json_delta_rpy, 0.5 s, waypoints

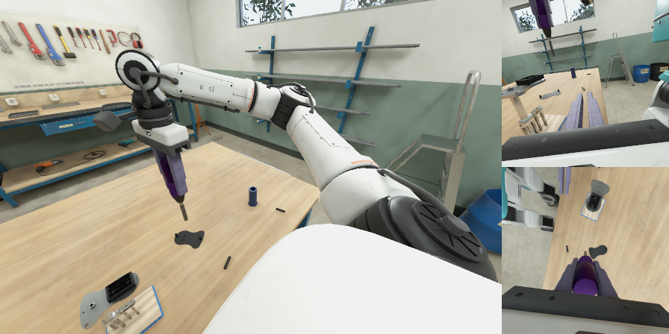R 468 -245 330, 0 1 -100, 100 0 0, 37. L 341 -9 99, 0 -99 -13, -100 0 0, 11. Base. Head -56 33. Camera 120 -74 607, 47 -70 -54, -83 -56 0

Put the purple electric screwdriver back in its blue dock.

{"right": {"position": {"x": -9.5, "y": -184.1, "z": -33.0}, "rotation": {"roll": -0.2, "pitch": 0.1, "yaw": -0.1}, "grip": 0.00}, "left": {"position": {"x": 0.1, "y": 0.0, "z": -0.3}, "rotation": {"roll": -0.2, "pitch": 0.0, "yaw": 0.0}}, "head": {"pan": 0.1, "tilt": 0.0}}
